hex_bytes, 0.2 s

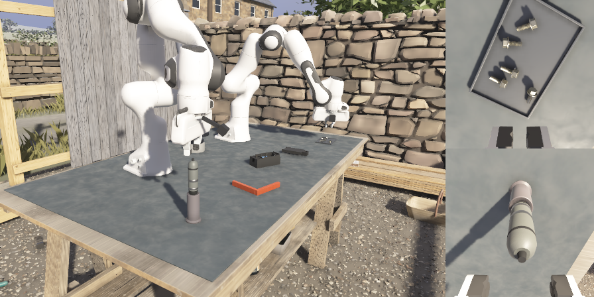R -85 260 944, -3 100 1, -33 0 -94, 46. L 630 384 1940, 1 98 21, 100 1 -6, 10. Camera 490, 0 27 96, 100 -2 0

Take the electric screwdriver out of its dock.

81280A8578008247C96BF800800800800800800DFC
